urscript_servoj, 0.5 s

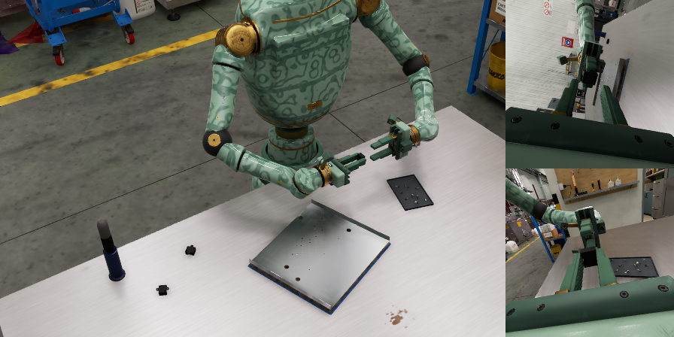R joints 37 35 -56 85 -53 61 -122, 441 -35 137, 0 100 -1, 100 0 1, 22. L joints 34 33 -50 85 -60 63 -27, 440 30 138, 0 -100 -2, 0 2 -100, 36. Torso joints 326. Base. Camera 1616 -1015 1380, -68 35 -64, 50 86 -5
servoj([0.6408, 0.6126, -0.9689, 1.4754, -0.9325, 1.0570, -2.1224]) # right
rq_move(205) # right
servoj([0.5882, 0.5750, -0.8748, 1.4873, -1.0541, 1.0913, -0.4724]) # left
rq_move(172) # left
set_torso([0.326])
set_base([0.000, 0.000, 0.0000])

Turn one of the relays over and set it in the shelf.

servoj([0.9730, 0.8307, -1.2326, 1.5951, -1.3573, 1.0046, -1.7328]) # right
rq_move(216) # right
servoj([0.8121, 0.9502, -1.0238, 1.7602, -1.3420, 1.0605, -0.0220]) # left
